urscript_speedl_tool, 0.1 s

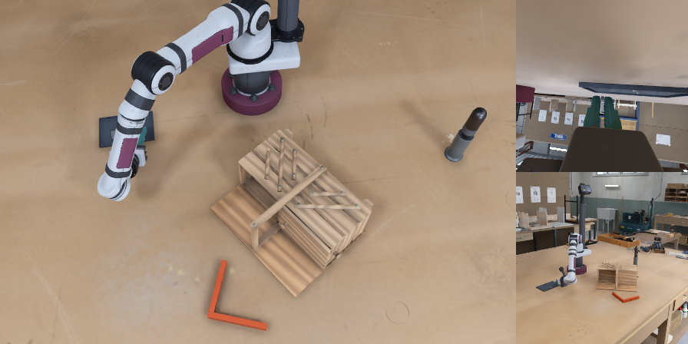R -325 1061 728, 4 43 90, -100 0 5, 6. Camera 1090, -1 87 49, 100 1 0

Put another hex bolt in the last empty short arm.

speedl(in_tool([-0.111, -0.061, -0.113, 0.00, 0.41, -0.01]), a=5)
rq_move(243)
